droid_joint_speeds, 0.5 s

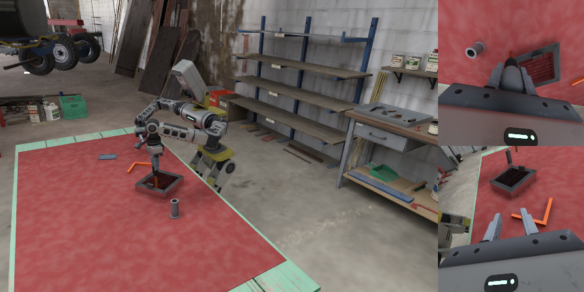R joints 4 85 -19 125 -38 42 -78, 346 -175 140, 18 90 -40, 98 -19 0, 40. L joints 100 46 -81 72 -88 107 21, 520 317 224, 0 0 -100, -10 -100 0, 34. Torso joints 315. Base. Camera 1048 1488 894, -57 -72 -40, -79 61 3

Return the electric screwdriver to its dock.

[0.00, 0.00, 0.00, 0.00, 0.00, 0.00, 0.00, 0.63, 0.04, 0.32, 0.01, -0.20, -0.11, 0.06, -0.54, 0.78, 0.000, 0.000, 0.000, 0.000]
